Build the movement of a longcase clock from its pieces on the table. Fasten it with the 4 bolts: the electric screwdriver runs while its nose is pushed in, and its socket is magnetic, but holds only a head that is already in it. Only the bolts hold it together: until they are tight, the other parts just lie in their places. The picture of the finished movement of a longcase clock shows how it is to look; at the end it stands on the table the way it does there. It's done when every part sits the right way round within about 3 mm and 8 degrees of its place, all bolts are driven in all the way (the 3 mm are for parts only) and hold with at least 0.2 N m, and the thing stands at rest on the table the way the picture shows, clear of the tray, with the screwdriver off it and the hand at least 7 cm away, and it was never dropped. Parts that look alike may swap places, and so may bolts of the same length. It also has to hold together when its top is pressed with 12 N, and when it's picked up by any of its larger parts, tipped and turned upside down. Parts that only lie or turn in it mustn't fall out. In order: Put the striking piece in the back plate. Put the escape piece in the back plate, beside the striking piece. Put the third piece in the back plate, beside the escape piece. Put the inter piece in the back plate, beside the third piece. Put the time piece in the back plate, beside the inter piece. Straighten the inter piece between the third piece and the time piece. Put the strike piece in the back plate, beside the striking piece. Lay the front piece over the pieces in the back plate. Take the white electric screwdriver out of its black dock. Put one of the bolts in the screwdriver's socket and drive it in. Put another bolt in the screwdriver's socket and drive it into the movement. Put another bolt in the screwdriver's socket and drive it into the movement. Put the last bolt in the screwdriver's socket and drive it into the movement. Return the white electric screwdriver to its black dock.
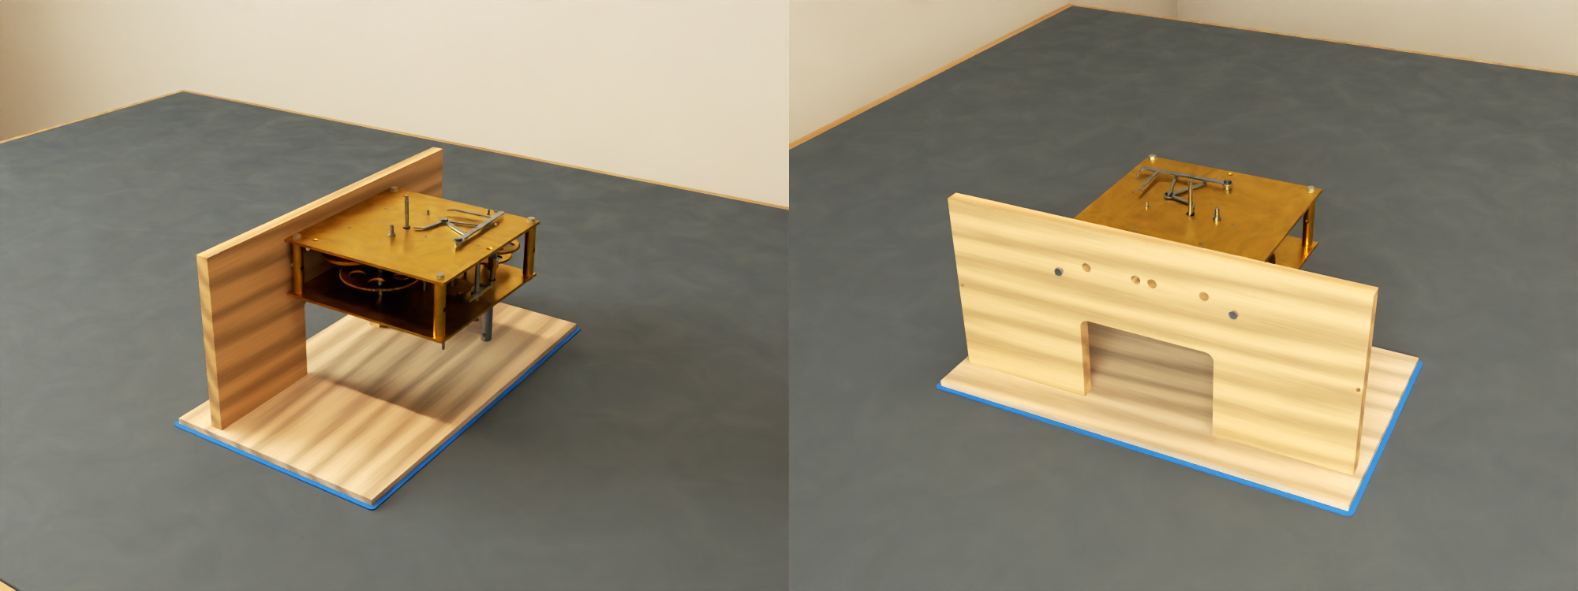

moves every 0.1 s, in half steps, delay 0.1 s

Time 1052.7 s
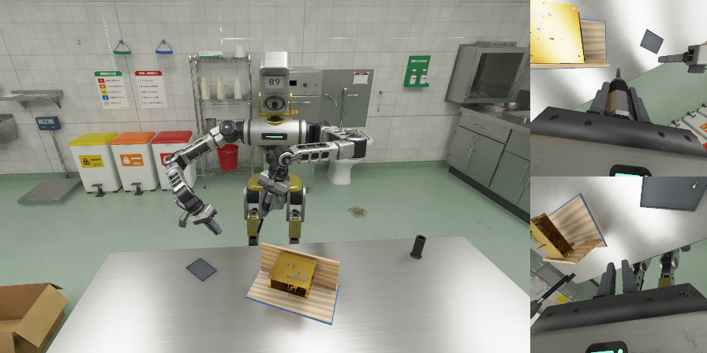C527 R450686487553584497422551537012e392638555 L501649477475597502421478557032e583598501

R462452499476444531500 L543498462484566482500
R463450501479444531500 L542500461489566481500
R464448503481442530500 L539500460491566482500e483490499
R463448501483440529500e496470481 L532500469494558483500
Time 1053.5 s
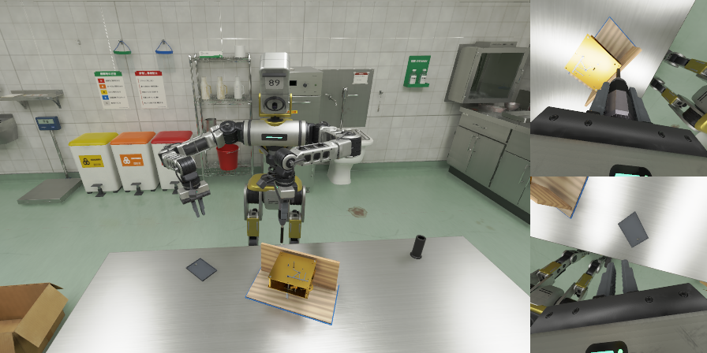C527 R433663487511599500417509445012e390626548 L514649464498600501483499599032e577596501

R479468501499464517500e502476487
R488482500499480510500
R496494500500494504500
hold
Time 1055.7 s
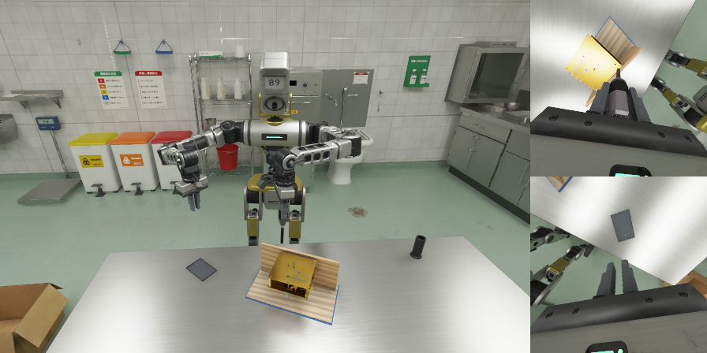C527 R429657487500600501431500428012e391621545 L514649464498600501483499599032e577596501

hold
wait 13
L498502504
L497506507499500498500
L499514505
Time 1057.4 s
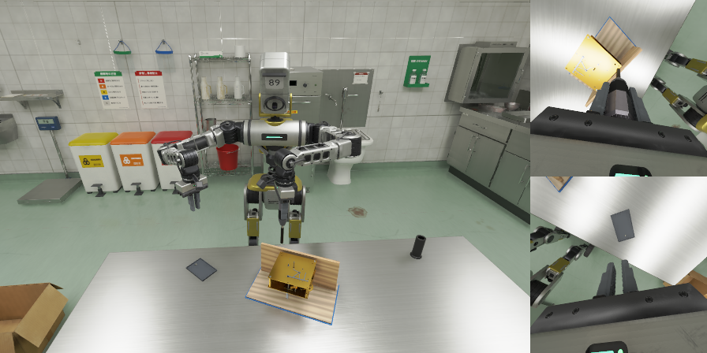C527 R429657487500600501431500428012e391621545 L514649464498600501483499599032e577596501

L499518503
L499514503
hold
hold
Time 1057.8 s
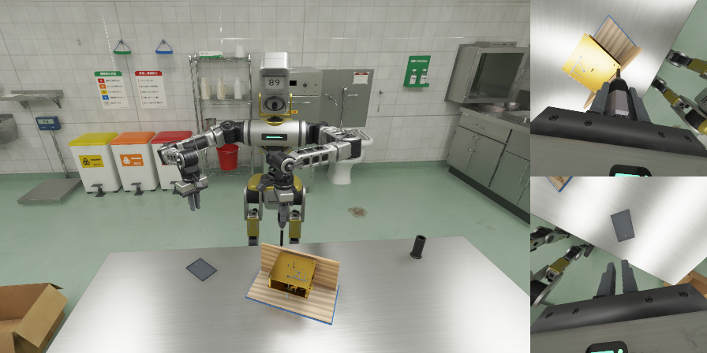C527 R429657487500600501431500428012e391621545 L514653465499600500483499599032e578597500

hold
hold
hold
hold
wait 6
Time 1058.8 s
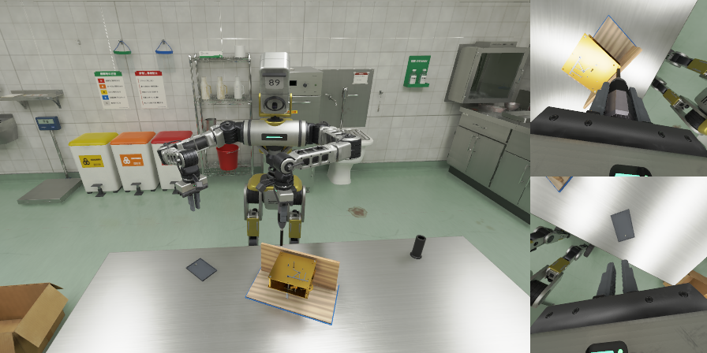C527 R429657487500600501431500428012e391621545 L514653465499600500483499599032e578597500

hold
hold
hold
hold
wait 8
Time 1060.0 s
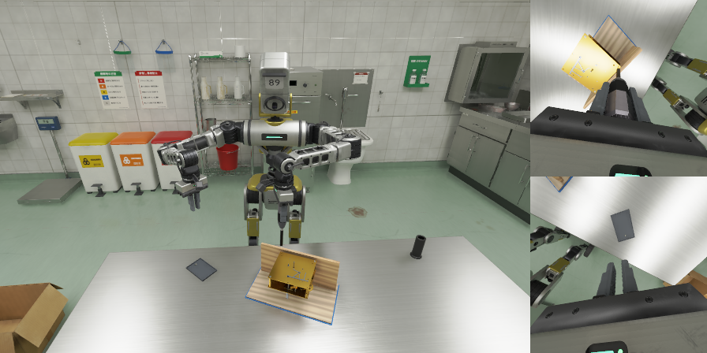C527 R429657487500600501431500428012e391621545 L514653465499600500483499599032e578597500

hold
hold
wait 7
L500502500
L501512502
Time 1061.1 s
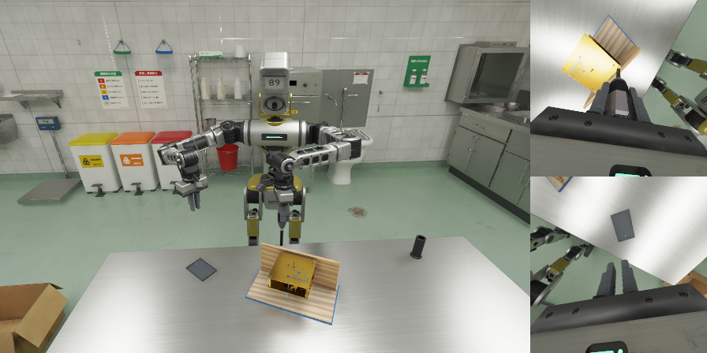C527 R429657487500600501431500428012e391621545 L514653465499600500483499599032e578597500

L503518501
L503518501
L501516502
L500514500
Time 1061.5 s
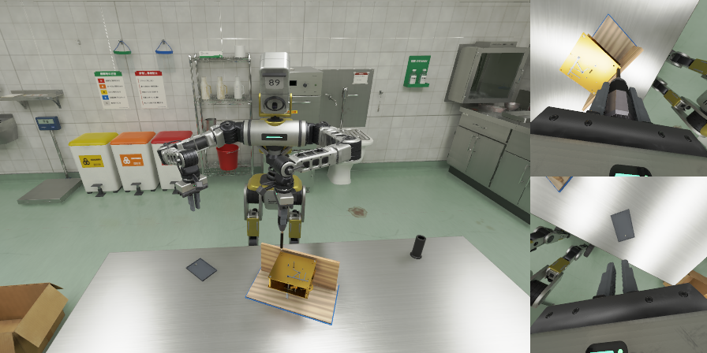C527 R429657487500600501431500428012e391621545 L514656465498600500483499599032e578599500

L500512500
L498508501
L498504501
L500502500
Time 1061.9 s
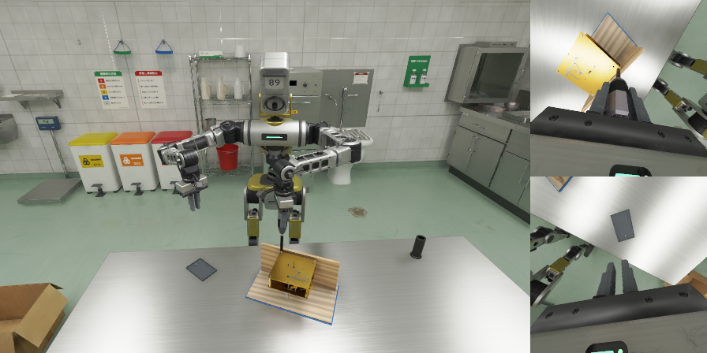C527 R429657487500600501431500428012e391621545 L514659465499600500483499599032e578601500

hold
L502504499
L502506499
hold
L502506499
hold
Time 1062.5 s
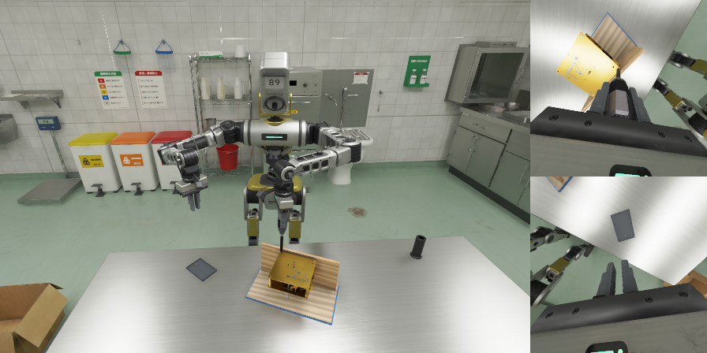C527 R429657487500600501431500428012e391621545 L514660465498600501483499599032e578601500

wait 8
L500504500
L501496502
L503490501
L502492499
L501494497
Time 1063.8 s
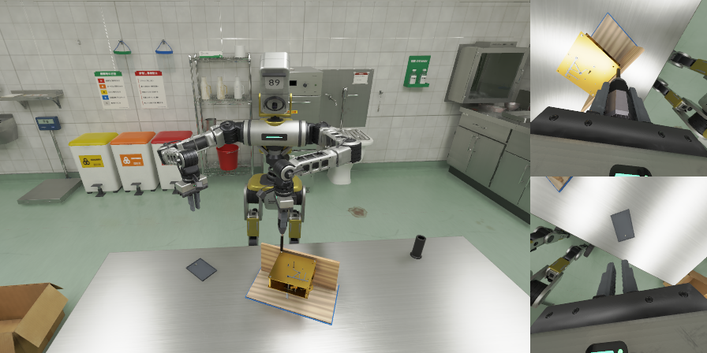C527 R429657487500600501431500428012e391621545 L514659465499600500483499599032e578601500

L499498498
L499502498
L499506498
L500506500
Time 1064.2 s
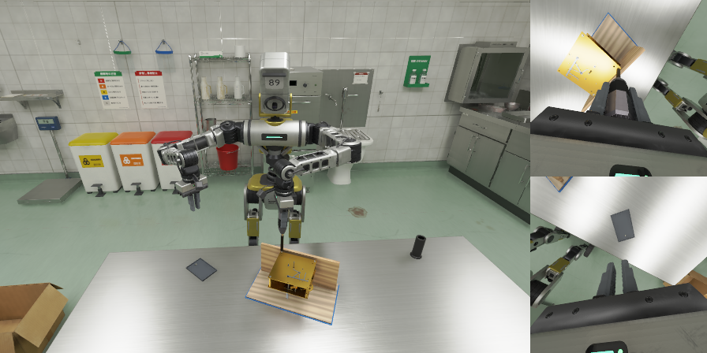C527 R429657487500600501431500428012e391621545 L514659465499600500483499599032e578601500

L498504501
L498504501
hold
hold
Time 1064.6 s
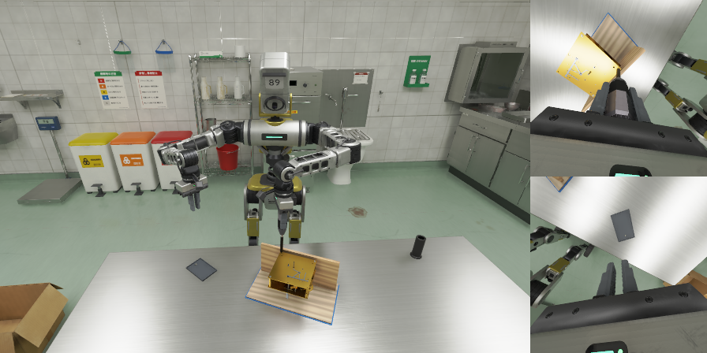C527 R429657487500600501431500428012e391621545 L514660465499600500483499599032e578602500

hold
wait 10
L501500502
L503502501
L503504501
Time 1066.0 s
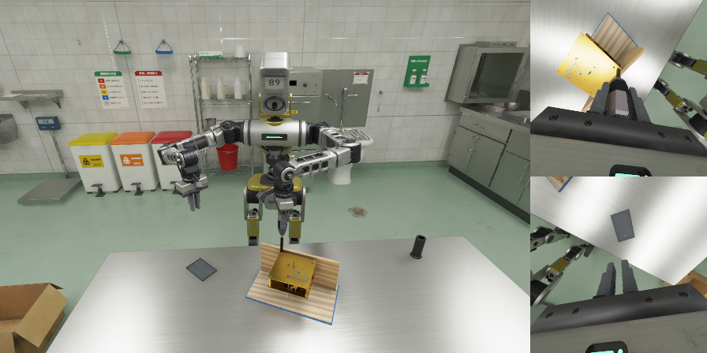C527 R429657487500600501431500428012e391621545 L514660465499600500483499599032e578602500

L500504500
L500506500
L501508502
L501510502
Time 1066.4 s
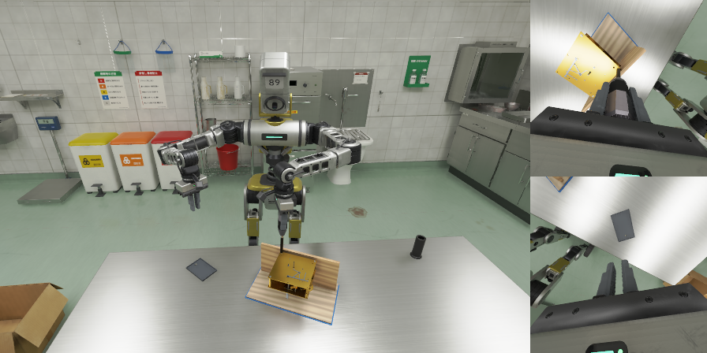C527 R429657487500600501431500428012e391621545 L514661465498600500483499599032e578602500

L501510502
L500510500
L500510500
L500512500
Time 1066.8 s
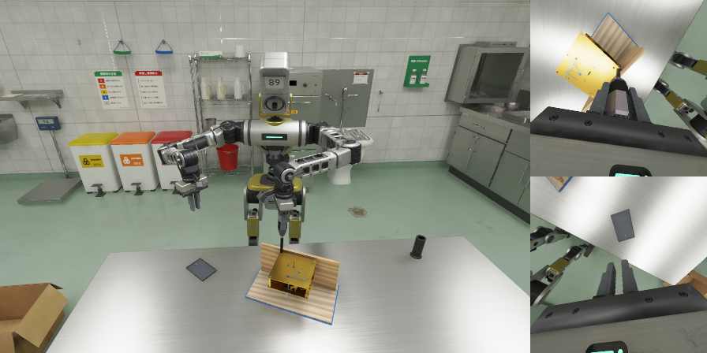C527 R429657487500600500431500428012e391621545 L514662465498600500483500599032e578602500

hold
L501512502e500500500
L501514502
L501514502
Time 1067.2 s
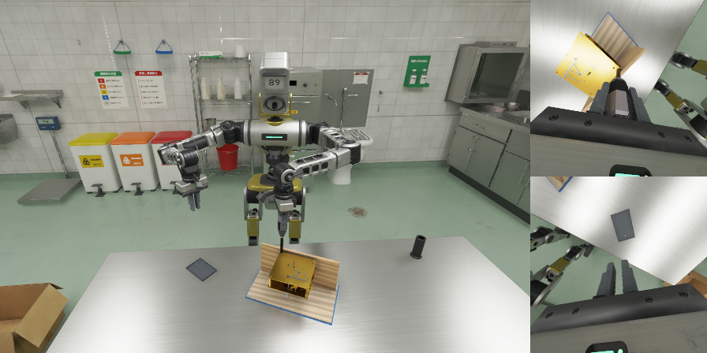C527 R429657487500600501431500428012e391621545 L514662465498600500483500599032e578602500

L501516502
hold
L500518500
hold
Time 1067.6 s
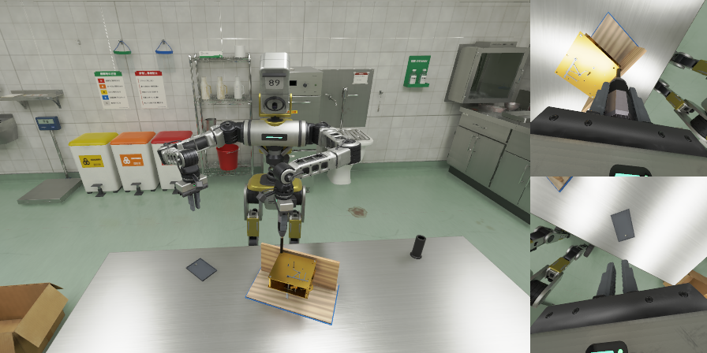C527 R429657487500600500431500428012e391621545 L514662465498600500483500599032e578602500

hold
hold
hold
hold
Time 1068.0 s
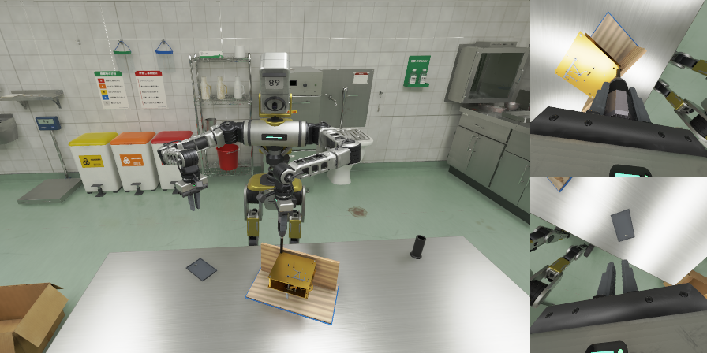C527 R429657487500600500431500428012e391621545 L514662465499600500483500599032e578602500

hold
hold
hold
hold
